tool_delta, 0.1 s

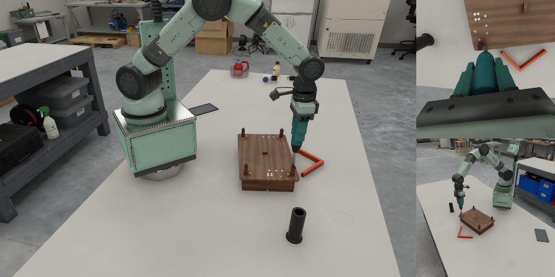R 284 474 796, 1 100 -2, 1 2 100, 36. Camera 697, -1 52 85, 100 2 0

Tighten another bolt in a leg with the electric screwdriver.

R500500506501499500464
